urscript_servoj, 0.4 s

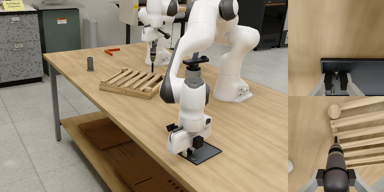R joints 38 -18 17 155 9 42 -66, 287 -40 223, -1 0 -100, 91 41 0, 35. L joints -16 48 -18 98 22 37 53, 611 719 16, 0 0 -100, -98 -17 0, 13. Camera 1286 1488 658, -49 -79 -38, -86 52 3
servoj([0.6619, -0.3099, 0.3044, 2.7056, 0.1496, 0.7367, -1.1542]) # right
rq_move(145) # right
servoj([-0.2828, 0.8450, -0.3148, 1.7187, 0.3923, 0.6428, 0.9293]) # left
rq_move(212) # left

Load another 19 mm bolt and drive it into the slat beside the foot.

servoj([0.6634, -0.3064, 0.3036, 2.7144, 0.1545, 0.7192, -1.1577]) # right
rq_move(255) # right
